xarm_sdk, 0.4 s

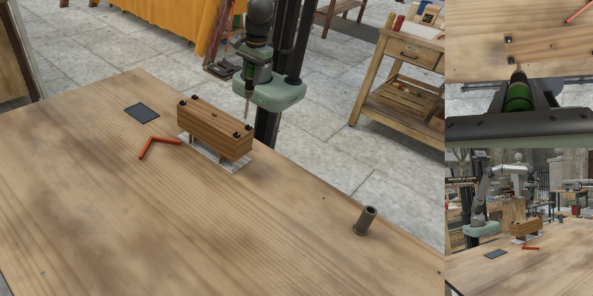R 483 307 1111, 0 -1 -100, 3 -100 1, 33. Base. Camera 1249 896 1620, -57 -51 -65, -70 71 6
arm.set_servo_cartesian([483.4, 306.8, 1110.6, 179.4, 0.2, 1.6])
arm.set_gripper_position(254)
base.move(0.0, 0.0, 0.0)

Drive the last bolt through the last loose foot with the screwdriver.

arm.set_servo_cartesian([485.3, 328.4, 1107.3, 179.4, 0.2, 1.6])
arm.set_gripper_position(177)
base.move(0.0, 0.2, 0.0)
